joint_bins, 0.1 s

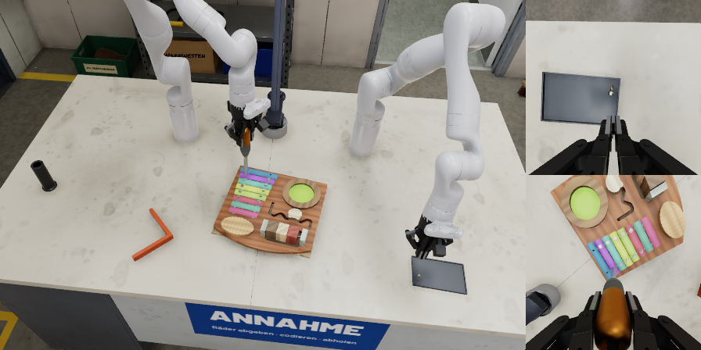R joints 2 20 -63 115 22 57 -26, 264 -70 207, 1 1 -100, 77 -64 0, 34. L joints -29 38 -15 104 11 31 8, 534 466 77, 16 -2 -99, 0 -100 2, 4. Camera 1191 88 1103, -65 -7 -75, -11 99 0

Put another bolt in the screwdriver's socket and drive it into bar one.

128 128 128 128 128 128 128 0 132 127 129 129 125 137 122 2
